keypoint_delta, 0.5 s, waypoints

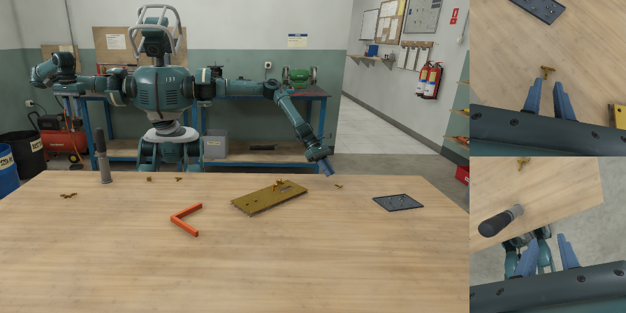R -658 302 1251, 0 100 0, -98 0 18, 32. L 400 538 1190, 44 68 -58, -79 0 -61, 20. Base. Camera 1347, 0 37 93, 100 0 0

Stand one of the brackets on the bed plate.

L519534476503499501502499502 B500500500
